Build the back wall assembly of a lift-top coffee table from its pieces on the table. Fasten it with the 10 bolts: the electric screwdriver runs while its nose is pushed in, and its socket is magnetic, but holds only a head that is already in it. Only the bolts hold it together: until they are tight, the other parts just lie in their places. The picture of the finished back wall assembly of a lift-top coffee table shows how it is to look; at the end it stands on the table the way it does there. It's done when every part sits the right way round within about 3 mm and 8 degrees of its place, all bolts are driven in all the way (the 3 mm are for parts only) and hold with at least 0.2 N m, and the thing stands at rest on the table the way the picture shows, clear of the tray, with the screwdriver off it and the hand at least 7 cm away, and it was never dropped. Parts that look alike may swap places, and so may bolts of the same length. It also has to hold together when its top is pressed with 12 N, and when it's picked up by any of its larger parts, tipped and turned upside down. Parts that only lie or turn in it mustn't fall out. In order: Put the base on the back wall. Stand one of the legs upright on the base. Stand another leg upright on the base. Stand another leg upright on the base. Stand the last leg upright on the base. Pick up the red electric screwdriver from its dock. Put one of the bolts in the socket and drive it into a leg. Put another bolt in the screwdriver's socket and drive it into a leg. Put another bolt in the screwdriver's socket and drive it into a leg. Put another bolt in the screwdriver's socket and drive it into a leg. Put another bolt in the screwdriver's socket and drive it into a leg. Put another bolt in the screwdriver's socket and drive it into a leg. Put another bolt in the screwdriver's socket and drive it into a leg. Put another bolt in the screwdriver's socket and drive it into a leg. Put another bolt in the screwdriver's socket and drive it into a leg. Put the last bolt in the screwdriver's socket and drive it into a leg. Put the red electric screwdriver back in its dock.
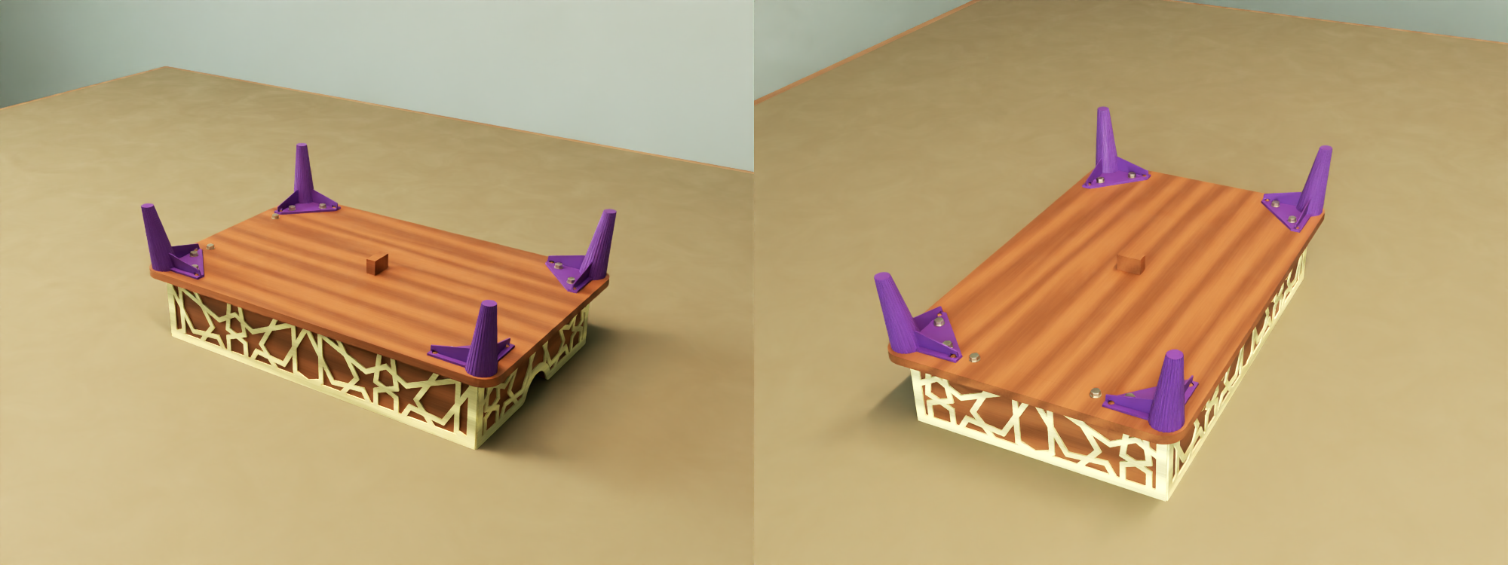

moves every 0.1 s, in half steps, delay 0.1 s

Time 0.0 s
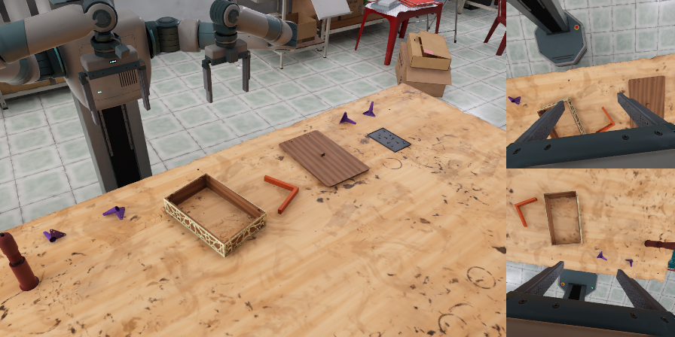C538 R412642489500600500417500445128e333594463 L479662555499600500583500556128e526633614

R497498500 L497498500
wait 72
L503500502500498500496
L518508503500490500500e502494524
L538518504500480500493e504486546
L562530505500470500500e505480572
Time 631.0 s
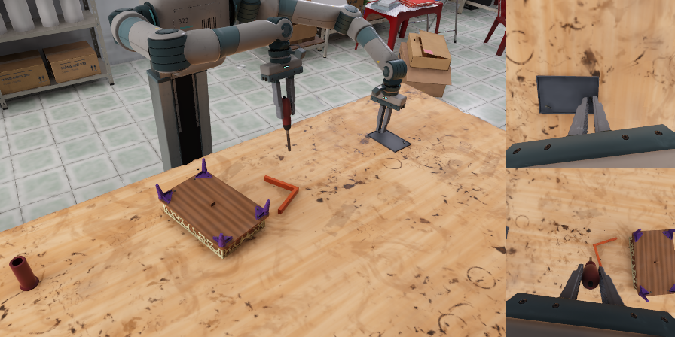C538 R526670535513597481417500444035e445602504 L632730606500600500431500572012e595639680

L497500500
hold
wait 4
L500496497
L502496494
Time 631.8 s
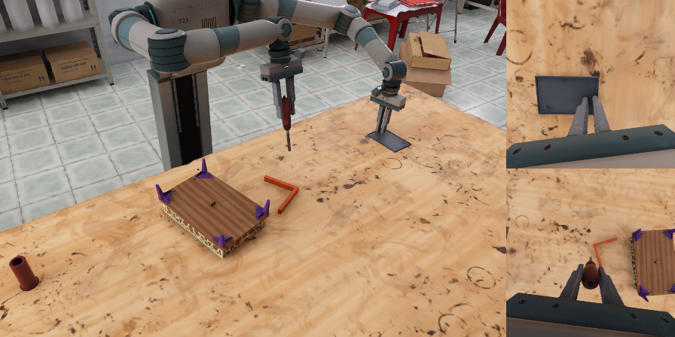C538 R526670535513597481417500445035e445602504 L632731606500600500431500572012e595639680

L506496489
L509496489
L511496489
L513496487
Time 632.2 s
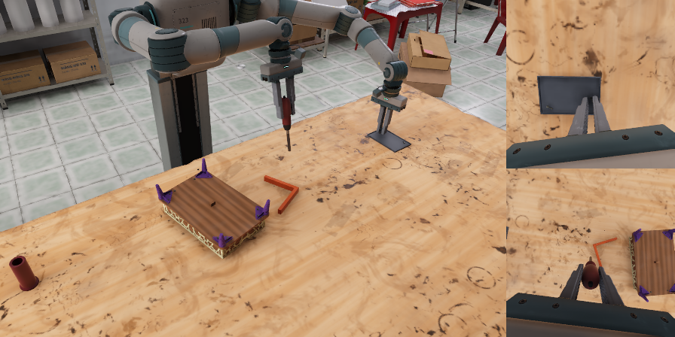C538 R526670535513597481417500445035e445602504 L633731605500600500431500572012e595639678

L511496486
L511496486
L510496487500500500503
L510496487
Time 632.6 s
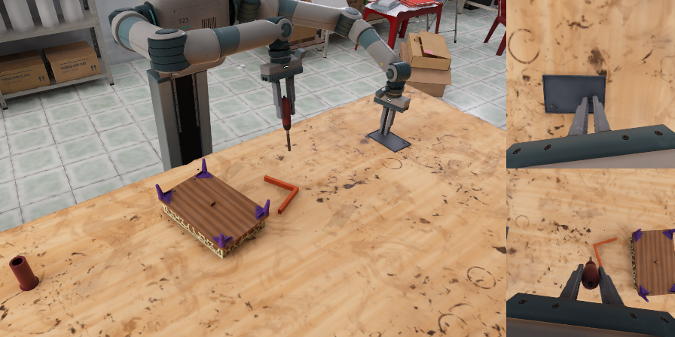C538 R526670535513597481417500445035e445602504 L635731603500600500431500572012e596640676

L509494489500500500496
L506488489
L505476496
L504464505
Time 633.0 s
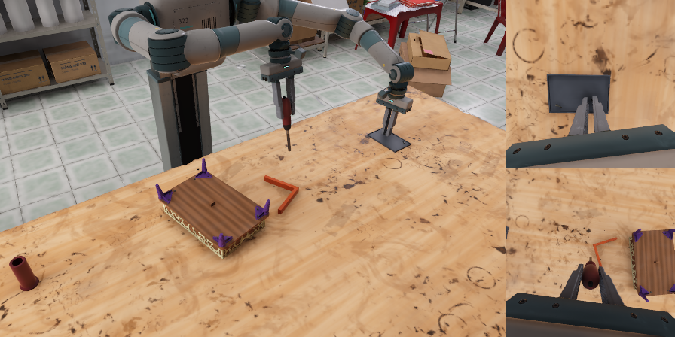C538 R526670535513597481417500444035e445602504 L637730601499600500431500572011e596640673

L506454512
L510448520
L511454519
L507468513500500500503
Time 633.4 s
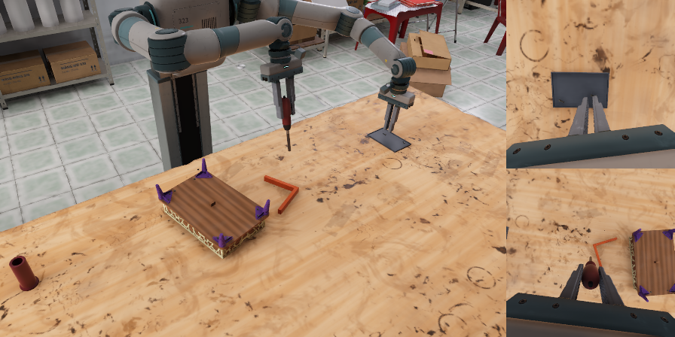C538 R526670535513597481417500444035e445602504 L638725602500600500431500572011e596638675

hold
L499492504500500500497
hold
hold
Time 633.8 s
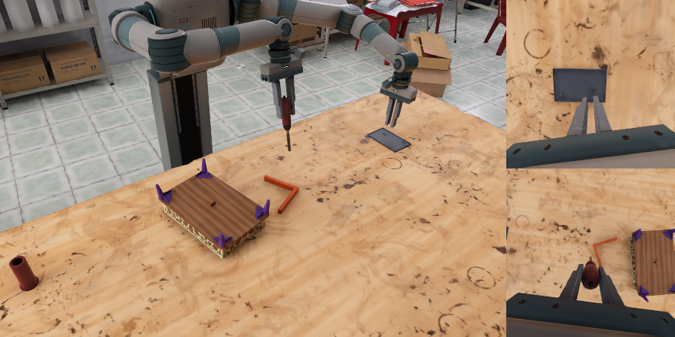C538 R526670535513597481417500444035e445602504 L639721603500600500431500572010e596637676

hold
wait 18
L494496501501494498500
L493496502501484498500
L492496501500472500500
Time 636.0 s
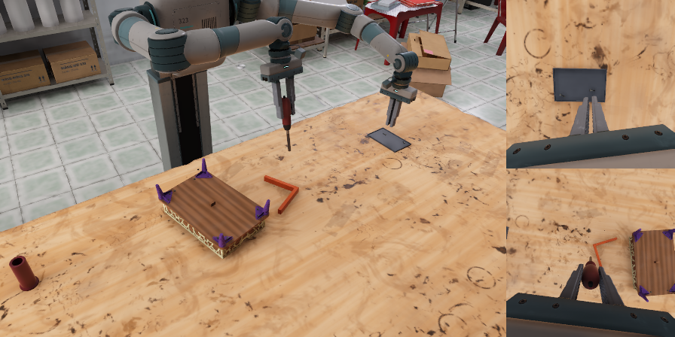C538 R526670535513597481417500444035e445602504 L639721604500600500430500572008e596637676

L490496503500462500500
L490496503500454500500
L489494501500448500500
L489494501502446501500
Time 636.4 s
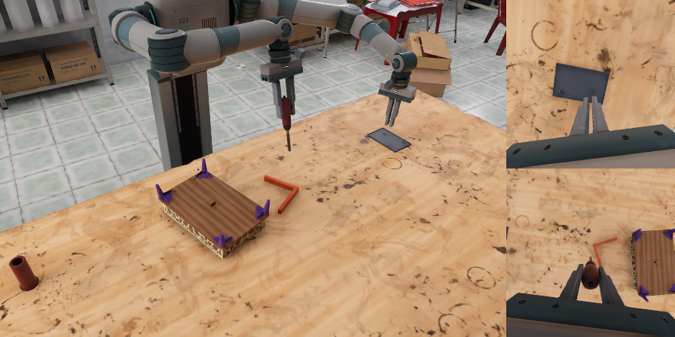C538 R526670535513597481417500444035e445602504 L638721604500600500418500557008e596637677

L489494501502446501500
L488494503502446501500
L488494503501446498500e501496496
L488494503501446498500
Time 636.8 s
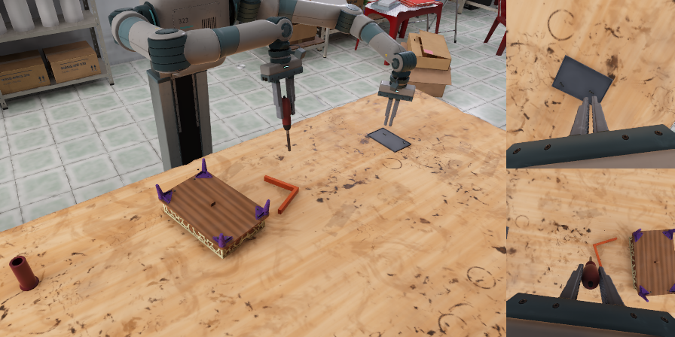C538 R526670535513597481417500444035e445602504 L637721604499600501405499531008e596637677

L489494504501446498500
L489494504503446500500
L488494506502446501500
L486492505502446501500
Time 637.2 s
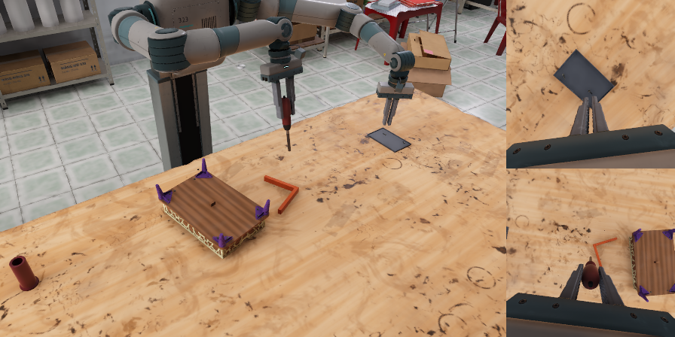C538 R526670535513597481417500445035e445602504 L635720605499600502400499503008e596636678

L486494505501446498500
L486494505501446498500
L488498503501446498500
L490500503503446500500
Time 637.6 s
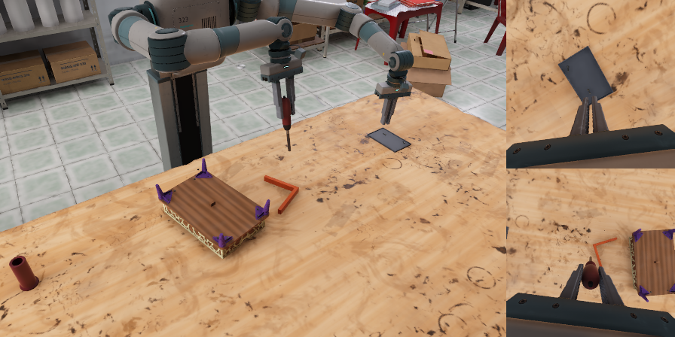C538 R526670535513597481417500445035e445602504 L634720605499600502403499475008e596636679

L490504503503448500500
L493504502503454500500
L496504502501460498500
L497502500500472500500
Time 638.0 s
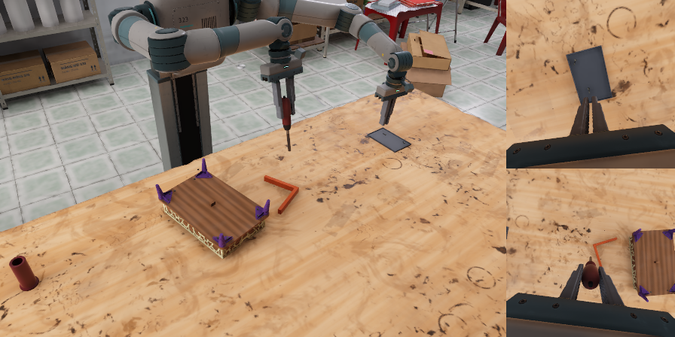C538 R526670535513597481417500444035e445602504 L633721605498600503413500450008e596636679

hold
hold
hold
hold
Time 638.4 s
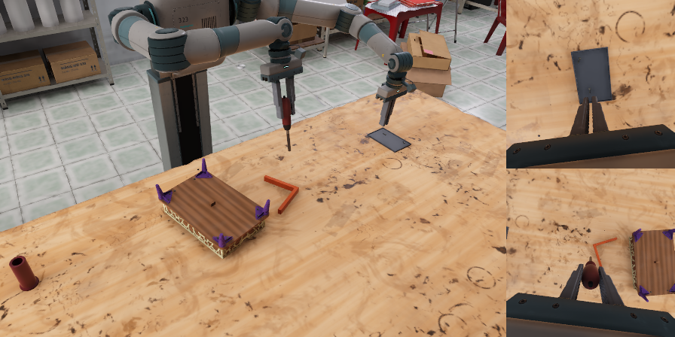C538 R526670535513597481417500444035e445602504 L633721605497600503418499442008e596637678

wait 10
L497500500
L500510500
L500524500
L501532498
L500536497
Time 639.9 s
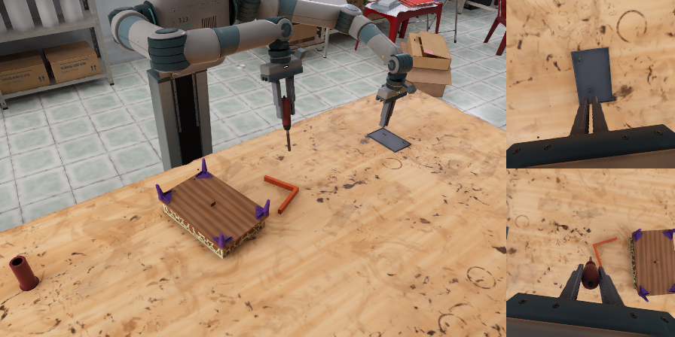C538 R526670535513597481417500445035e445602504 L633723605497600503418499442008e596637678

L498536496501498498500
L498534496
L498524499
hold
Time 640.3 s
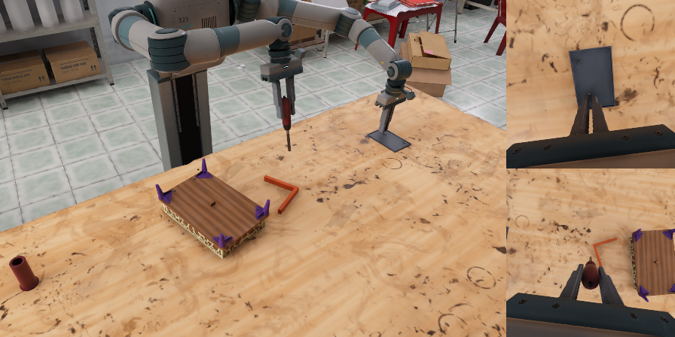C538 R526670535513597481417500445035e445602504 L633729605498600503419500442008e596640676

hold
hold
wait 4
L496500502
L496502502
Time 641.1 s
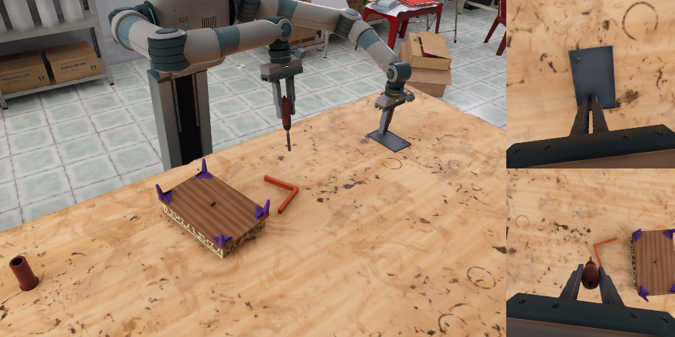C538 R526670535513597481417500445035e445602504 L633731605498600503419500442008e595641676

L497504500
L497504500
L497504500
L497504500
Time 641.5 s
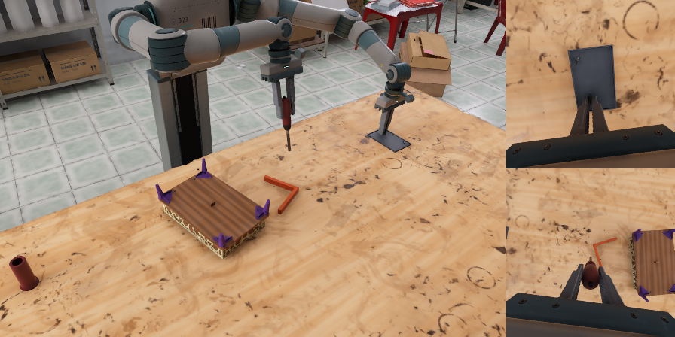C538 R526670535513597481417500445035e445602504 L633732605498600503419500442008e595641675

L497504500
L497496500
hold
hold
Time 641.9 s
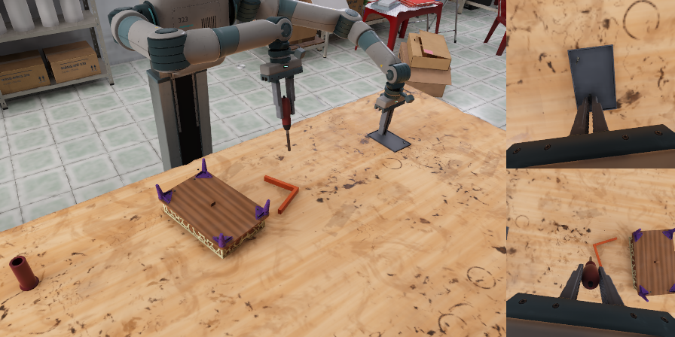C538 R526670535513597481417500445035e445602504 L633732605498600503419500441008e595641675

hold
hold
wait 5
L497498500500500500492
hold
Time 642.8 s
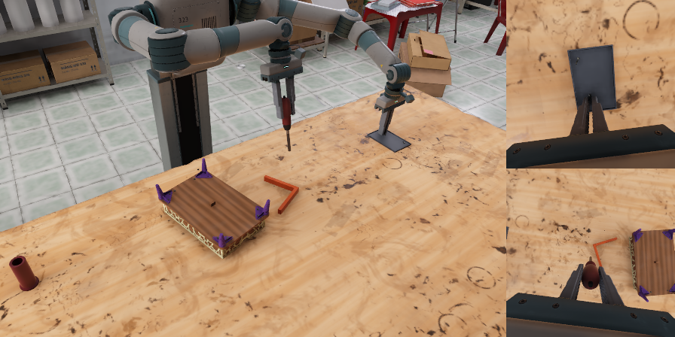C538 R526670535513597481417500445035e445602504 L633732605498600503419500442008e595641675

hold
hold
hold
hold
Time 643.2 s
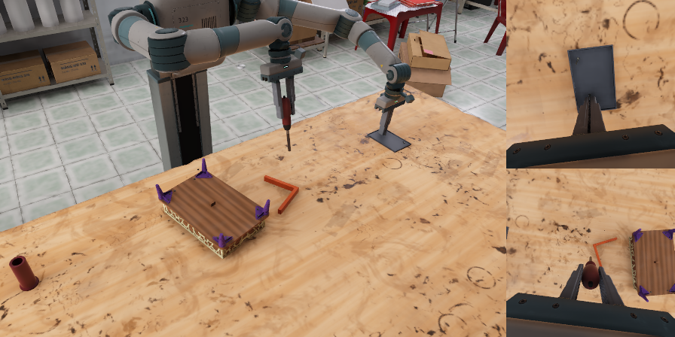C538 R526670535513597481417500445035e445602504 L633732605498600503419500442002e595641675

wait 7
R508498509 L497482500
R528502522 L496458499
R538516529 L486440489496506502500
R535534530 L470436477491514508500
R521538522 L451448465486522515500
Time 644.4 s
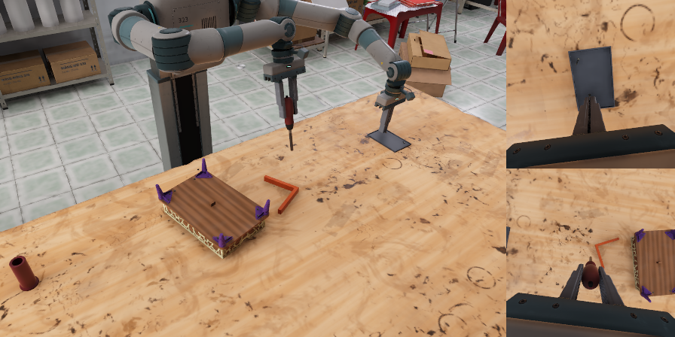C538 R530671537512597481417500445035e449603506 L633728604498600503419500442002e596640676

L437464454481530521500
R500512503 L426478448479534524500
L425488447476538524500
L425490447473538525500
